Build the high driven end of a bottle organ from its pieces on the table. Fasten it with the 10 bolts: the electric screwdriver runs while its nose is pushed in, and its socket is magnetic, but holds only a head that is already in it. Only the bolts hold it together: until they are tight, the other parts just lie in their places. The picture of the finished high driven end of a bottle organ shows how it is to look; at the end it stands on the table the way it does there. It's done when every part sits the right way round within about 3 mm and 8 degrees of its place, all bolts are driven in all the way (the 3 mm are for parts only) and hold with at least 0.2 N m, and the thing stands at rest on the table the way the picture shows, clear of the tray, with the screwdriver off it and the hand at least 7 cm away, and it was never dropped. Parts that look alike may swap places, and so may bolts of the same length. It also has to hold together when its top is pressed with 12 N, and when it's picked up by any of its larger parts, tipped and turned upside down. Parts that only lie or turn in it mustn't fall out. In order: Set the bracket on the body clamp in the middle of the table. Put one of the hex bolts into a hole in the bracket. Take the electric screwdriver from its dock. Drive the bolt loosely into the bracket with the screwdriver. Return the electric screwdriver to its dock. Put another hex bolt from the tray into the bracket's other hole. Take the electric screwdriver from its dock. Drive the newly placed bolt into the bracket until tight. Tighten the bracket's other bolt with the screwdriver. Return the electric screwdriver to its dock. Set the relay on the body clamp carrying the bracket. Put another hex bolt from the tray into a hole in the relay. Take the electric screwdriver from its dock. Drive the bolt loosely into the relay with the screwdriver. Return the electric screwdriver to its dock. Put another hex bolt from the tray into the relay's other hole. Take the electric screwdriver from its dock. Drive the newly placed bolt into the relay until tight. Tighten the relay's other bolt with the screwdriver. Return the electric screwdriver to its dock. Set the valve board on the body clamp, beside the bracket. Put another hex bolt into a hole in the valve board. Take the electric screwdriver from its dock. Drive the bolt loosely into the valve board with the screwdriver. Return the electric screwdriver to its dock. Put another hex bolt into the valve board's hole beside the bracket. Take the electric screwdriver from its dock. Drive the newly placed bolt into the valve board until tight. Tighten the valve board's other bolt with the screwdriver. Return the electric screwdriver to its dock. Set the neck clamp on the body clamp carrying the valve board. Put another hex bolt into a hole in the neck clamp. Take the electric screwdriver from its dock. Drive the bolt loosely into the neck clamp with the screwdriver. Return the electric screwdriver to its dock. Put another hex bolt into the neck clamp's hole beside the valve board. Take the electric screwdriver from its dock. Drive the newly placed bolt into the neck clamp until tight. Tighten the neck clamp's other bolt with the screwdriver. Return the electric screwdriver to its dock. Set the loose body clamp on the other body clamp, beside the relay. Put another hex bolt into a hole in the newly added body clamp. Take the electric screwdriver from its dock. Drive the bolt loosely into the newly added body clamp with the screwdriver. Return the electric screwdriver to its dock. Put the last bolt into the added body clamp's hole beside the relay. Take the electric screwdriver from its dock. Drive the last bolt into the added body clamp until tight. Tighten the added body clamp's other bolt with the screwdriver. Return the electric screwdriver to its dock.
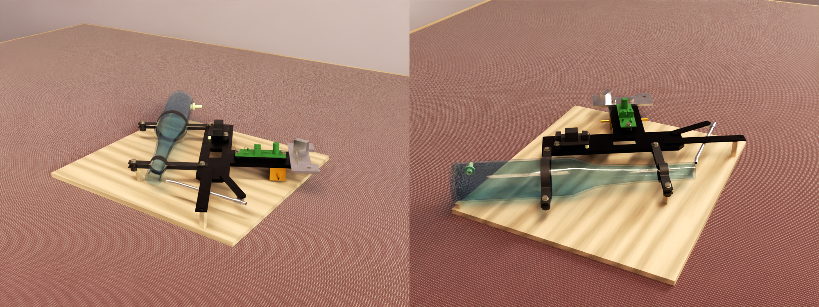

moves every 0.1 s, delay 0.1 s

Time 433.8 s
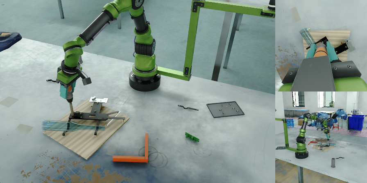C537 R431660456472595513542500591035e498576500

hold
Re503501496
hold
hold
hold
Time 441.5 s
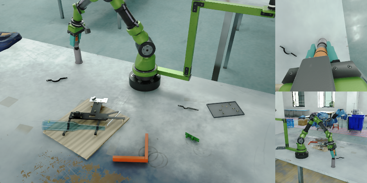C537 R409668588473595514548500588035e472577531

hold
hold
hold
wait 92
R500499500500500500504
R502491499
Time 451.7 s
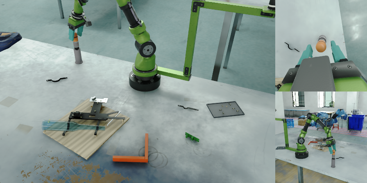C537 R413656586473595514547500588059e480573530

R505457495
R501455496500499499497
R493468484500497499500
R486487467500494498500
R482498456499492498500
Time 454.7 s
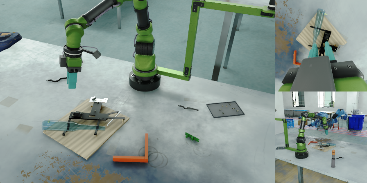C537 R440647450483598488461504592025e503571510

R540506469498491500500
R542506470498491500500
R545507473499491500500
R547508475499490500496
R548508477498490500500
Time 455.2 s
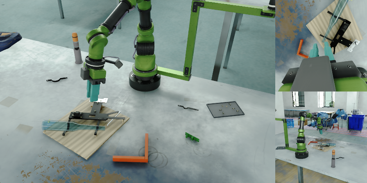C537 R461650436485597484448506585022e509571509

R549507479498491500500
R550507481498491501500
R550508483499491501497
R550509486499491501507
R550510488498491501500
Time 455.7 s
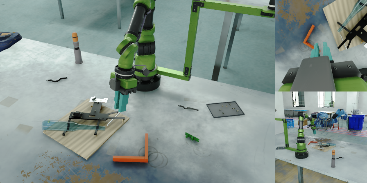C537 R490655425487597478432507573015e514571508

R551511492498491501500
R551512495498491501500
R550511498498491501500
R550510501498491501497
R551509504499491501507
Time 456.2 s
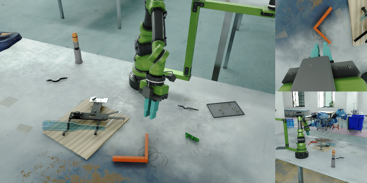C537 R515660422488596473422508562015e520571508

R552508506499491501500
R551507508498491501500e507501501
R549508511498491501500
R549509513498492502500e504501499
R550511516498492502500
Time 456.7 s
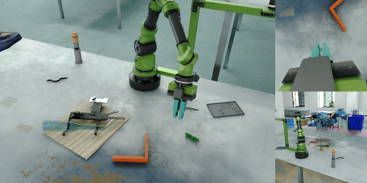C537 R544665428491594468412507547012e525572509

R548511519498492502500e506503496
R549513522498491502500e506503494
R545514523498491502500e507505492
R544515525498491502500e509506491
R543515526498492502500e510507489
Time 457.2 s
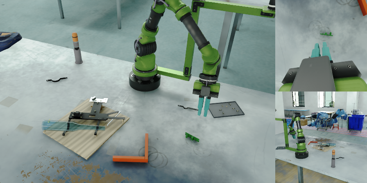C537 R570672439492593463405505532012e529574506

R542513528499492502500e511508488
R540514530499492502500e512510487
R539517532498492502500e514512485
R536519533498492502500e516515483
R532520533498492502500e517517483
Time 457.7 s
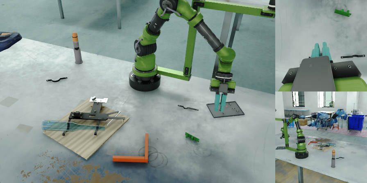C537 R589679454494591459402502519012e536579499

R525519527498494501500e516517485
R517517520499495501500e513515487
R510515512
R504513505e506510491
R501508501
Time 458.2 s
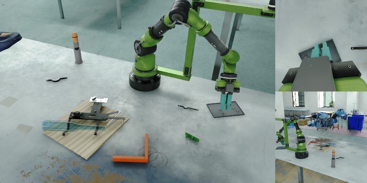C537 R601689467496590456400499508012e544587492

hold
hold
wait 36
R500503500
R501508500500502500500
R501510500500504500500
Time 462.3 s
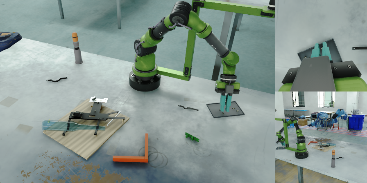C537 R601691467496590456400499508012e545589491

R500510500500504500500
R500507500
R500504500500501500500
hold
hold
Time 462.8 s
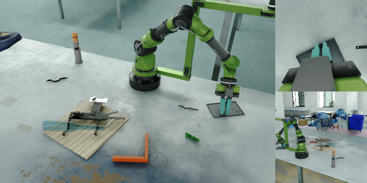C537 R601695467494590457401499513012e547591489

hold
Re502497505
hold
hold
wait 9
R500502500500499500500
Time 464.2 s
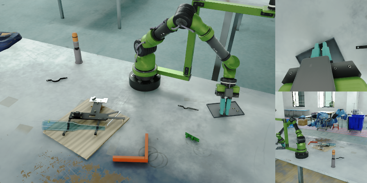C537 R601695467494590457401499514012e548591491

R500503500500498500500
R500503499
R500503499
hold
R500502499500500500488
hold
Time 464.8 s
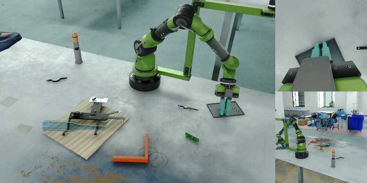C537 R601696467494590457401500512012e548591490

hold
hold
hold
R499502500
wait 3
Re506494512
hold
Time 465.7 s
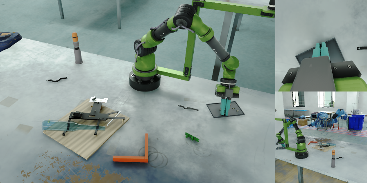C537 R601696467495590457401500512006e548591490

hold
hold
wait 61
R499497500
R499489500500499500500e491496497
R493483497502494501500
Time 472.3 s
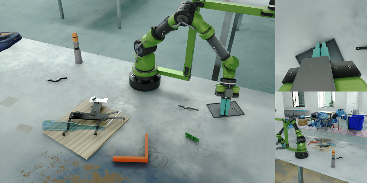C537 R601695467495590457401500512006e549589494

R481484492505486503500
R471487488508477505500
R462488486509471506500
R458490484510467506500
R458492484510465505500
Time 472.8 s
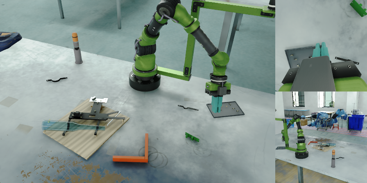C537 R587687461502594467404493474006e533582493

R458493484509465504500
R457494484508465502500
R456496484507464501500e445508491
R456497484507463500500
R455498484506463498500
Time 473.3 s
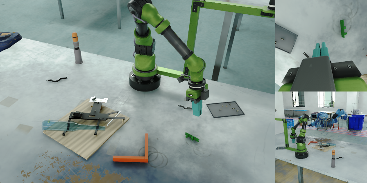C537 R567684453512598485435497424006e505580490

R453499483505463496500
R453500483504463495500
R453500485503463494500
R454501486502464492500
R455502486501464491500
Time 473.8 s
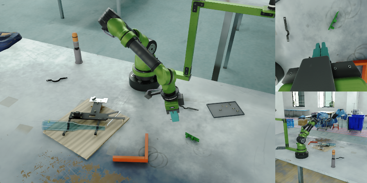C537 R540683444525597509503508400006e477593487

R456504486500465490500e470532498
R457505486500467489500
R463506488500472490500
R473508491499479492500
R484511495499486495500
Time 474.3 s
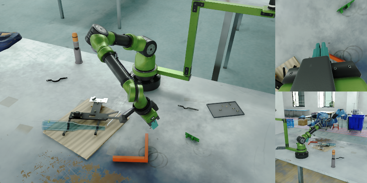C537 R520685437533591525554504416006e462609485

R493512498500493498500
R498509499
hold
R500501500499500500500
R500500500
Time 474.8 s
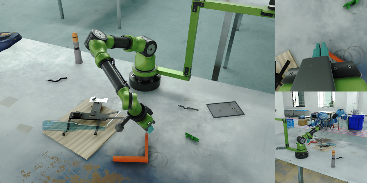C537 R516690435533590529565501424006e461613483

hold
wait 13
R500501500
R500504500501501500500
R500507500
R500503500500501500500
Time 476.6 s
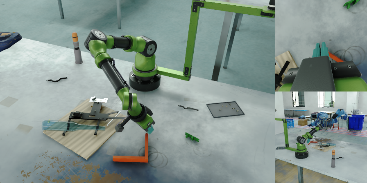C537 R516691435534589529564501423006e461614483

hold
R500499500
R500501500500500500515
R500501500500500500506
hold
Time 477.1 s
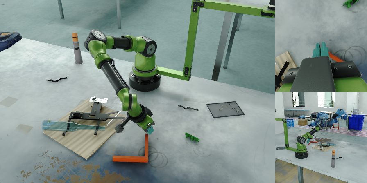C537 R516692435534590529564501423006e461614483

hold
hold
hold
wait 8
Re514481498
hold
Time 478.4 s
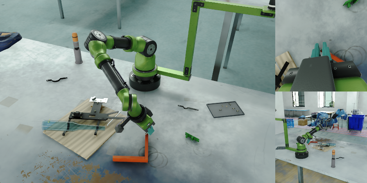C537 R516692435534589529564501423012e461614483

hold
hold
hold
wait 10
R500500500499500501500
R500501500496500504500
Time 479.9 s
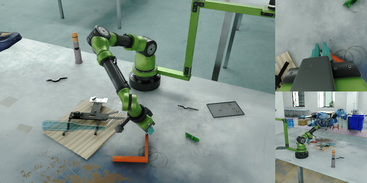C537 R516692435534590529564501423012e465609483

R500501500493500508500
R500501500490499512500
R500501500489499514500
R500502500488499514500
R500502499488499514500
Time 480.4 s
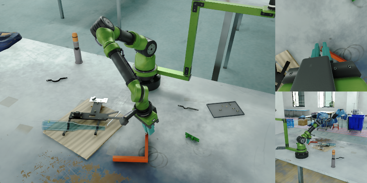C537 R516692435519597516564500424012e469601485

R499501499488499514500
R499501500488500515500
R499501500487500515500
R500501499487499514500
R499501499488499514500
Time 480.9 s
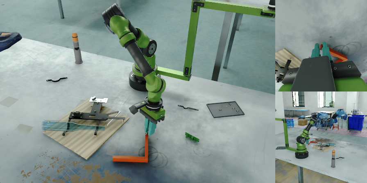C537 R515693435490599490566499424012e481590488

R499502500488499515500
R499501500488500515500
R500501499488500514500
R499501499488500514500
R499501499488499514500
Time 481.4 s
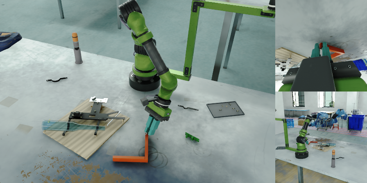C537 R515694435465588468567500426012e496584487

R499501499487499515500
R499502500487499515500
R499501499488499514500
R499501499489500513500
R500501499491500511500
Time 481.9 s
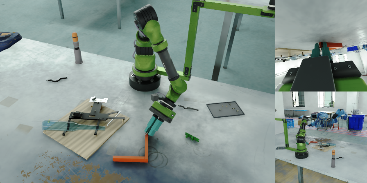C537 R514695434445566449568500427012e511588480

R500501500493499509500
R499500500495500506500
R500501500497500504500
hold
R500500500
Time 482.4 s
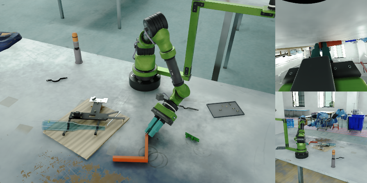C537 R514695434438553442569501427012e520593476

hold
hold
Re529491514
hold
hold
hold
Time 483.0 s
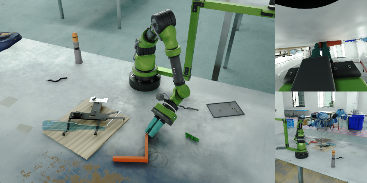C537 R514695434438553442569501427012e528591479

hold
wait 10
R500501501
R500501501499499500500
hold
hold
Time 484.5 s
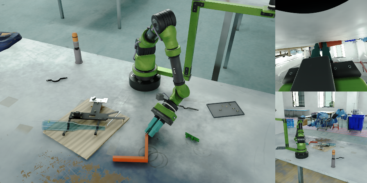C537 R514695434438553442569500427012e527591479

hold
hold
hold
hold
R500500500500500500488
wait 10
Re511498506
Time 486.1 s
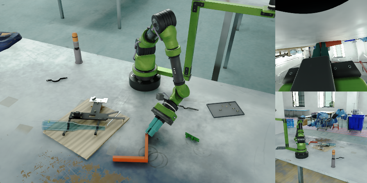C537 R514695434439553441569500428006e528591479

hold
hold
hold
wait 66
R499499500
R500492500
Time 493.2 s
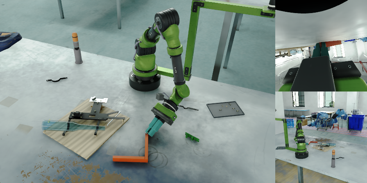C537 R514695434439553441569500428006e530590481

R501484501
R501482500
R501485499
R501492499
hold
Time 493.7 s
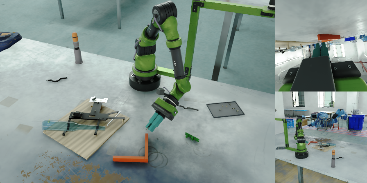C537 R515688434439553442569500428006e528585486

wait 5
R499500500
R497499500500501500500
R495499500501504499500
R494499500501506499500
R492499501501507499500
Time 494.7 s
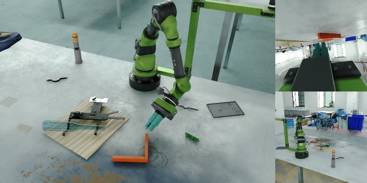C537 R514688434438553442568500427006e528585486

R489499501501509498500
R487498501501511498500
R485498502502514498500
R483498503502516497500
R480498505502519496500
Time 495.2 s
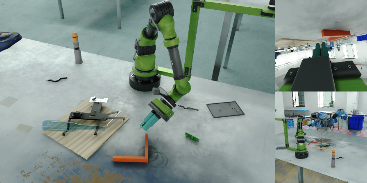C537 R508687435430557457552500415006e525585486

R478497506501522495500
R476497507501525495500
R474497509501529494500
R472497512500535492500
R471497514499540490500
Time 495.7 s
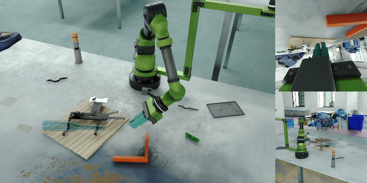C537 R495685438424564491511500401006e518585484

R472497515497544489500
R474498516495546490500e467506496
R477498517494548491500
R479498516492550491500e463504504
R481498514490552493500
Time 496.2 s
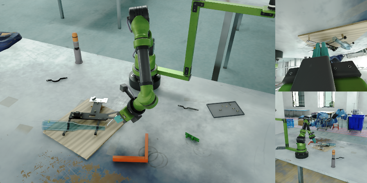C537 R481684446452578540435499424006e503588481

R483498514488553495500e463498516
R485498512487554498500
R485498510487555500500e472492526
R486498508488553502500e478490529
R487498507489550504500e485488529
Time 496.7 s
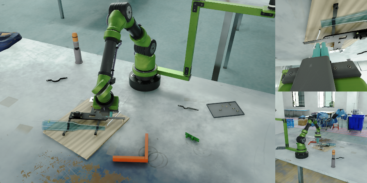C537 R472683452505591542401498514006e485586490

R487498505491547507500
R487498505492545508500e499487524
R487498505494543508500
R488498505495541509500e505489519
R488498505497538509500
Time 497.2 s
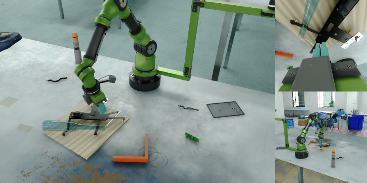C537 R466682455519597516441498581006e482579503

R488498505498536509500
R489498504499534509500e510493507
R490498504501533508500
R489497505502532507500
R490497505502530507500
